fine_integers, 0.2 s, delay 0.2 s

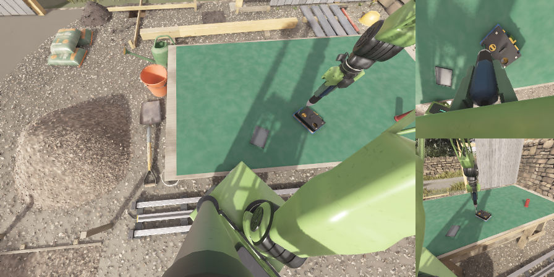R 642 179 191, 1 0 -100, 79 -62 1, 32. Base. Camera -21 235 713, 25 26 -93, 72 -69 0
64231,17860,19097,28210,13768,111,3181,0,0,0

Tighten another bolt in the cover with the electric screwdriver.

64301,17982,18795,28311,13787,189,27,9,-5,-1
